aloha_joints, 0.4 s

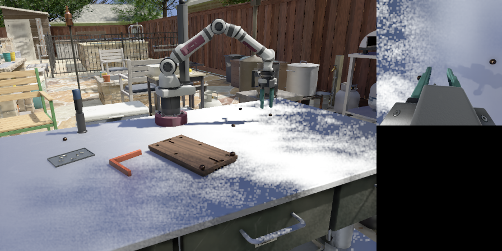R joints -65 48 78 -19 62 56, 216 439 80, 3 -1 -100, -11 -99 0, 40. Camera 1343 -471 444, -88 37 -31, 40 92 -3
[-1.131, 0.846, 1.367, -0.332, 1.074, 0.978, 0.50]

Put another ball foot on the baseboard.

[-1.265, 1.050, 1.012, -0.355, 1.268, 0.952, 0.50]
